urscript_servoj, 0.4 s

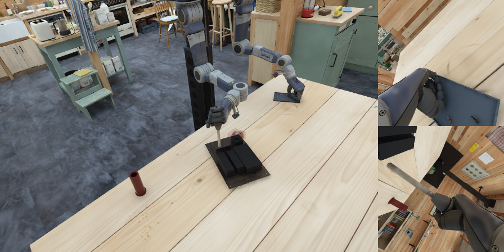R joints 8 19 4 70 -89 -71 4, 451 -514 993, -50 -87 -7, 87 -50 2, 0, tips 36 63 103, 20 35 71, 5 34 70, -9 31 65, -22 31 61. L joints -17 4 20 76 8 -43 -15, 491 189 755, 0 0 -100, -99 13 0, 0, tips 19 -40 102, 21 -52 103, 6 -43 70, -10 -40 62, -21 -39 57. Torso joints 676. Base. Camera 1006 -996 1562, -63 46 -62, 66 74 -12
servoj([0.1342, 0.3267, 0.0695, 1.2284, -1.5564, -1.2382, 0.0643]) # right
rq_move(255) # right
set_thumb([0.036, 0.063, 0.103]) # right
set_index([0.020, 0.035, 0.071]) # right
set_middle([0.005, 0.034, 0.070]) # right
set_ring([-0.009, 0.031, 0.065]) # right
set_little([-0.022, 0.031, 0.061]) # right
servoj([-0.2881, 0.0655, 0.3424, 1.3329, 0.1354, -0.7575, -0.2574]) # left
rq_move(255) # left
set_thumb([0.019, -0.040, 0.102]) # left
set_index([0.021, -0.052, 0.103]) # left
set_middle([0.006, -0.043, 0.070]) # left
set_ring([-0.010, -0.040, 0.062]) # left
set_little([-0.021, -0.039, 0.057]) # left
set_torso([0.676])
set_base([0.000, 0.000, 0.0000])

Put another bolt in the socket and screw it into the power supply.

servoj([0.1333, 0.3271, 0.0702, 1.2313, -1.5528, -1.2383, 0.0637]) # right
set_thumb([0.034, 0.065, 0.102]) # right
set_index([0.021, 0.043, 0.056]) # right
set_middle([0.005, 0.043, 0.057]) # right
set_ring([-0.011, 0.042, 0.055]) # right
set_little([-0.021, 0.041, 0.051]) # right
servoj([-0.2880, 0.0641, 0.3415, 1.3579, 0.1319, -0.7826, -0.2521]) # left
rq_move(241) # left
set_thumb([0.017, -0.034, 0.105]) # left
set_index([0.016, -0.066, 0.110]) # left
set_middle([0.006, -0.043, 0.074]) # left
set_ring([-0.010, -0.040, 0.065]) # left
set_little([-0.021, -0.039, 0.059]) # left
set_base([0.000, 0.000, -0.0001])
